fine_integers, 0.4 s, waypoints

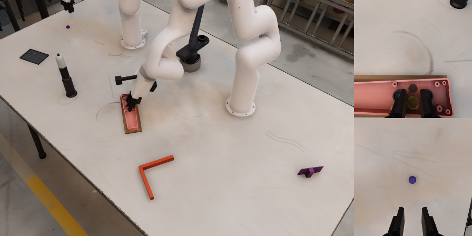R 168 -690 108, 0 0 -100, 0 -100 0, 28. L 367 -3 43, 40 -30 -87, -59 -81 1, 23. Camera 933 750 1001, -49 -43 -76, -67 74 1
16831,-68999,10764,-31385,9,76,2767,36651,-330,4263,27394,-8914,7325,2257

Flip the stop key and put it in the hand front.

16815,-69003,10767,-31385,12,78,2767,36572,-421,5647,27515,-8977,7120,2352
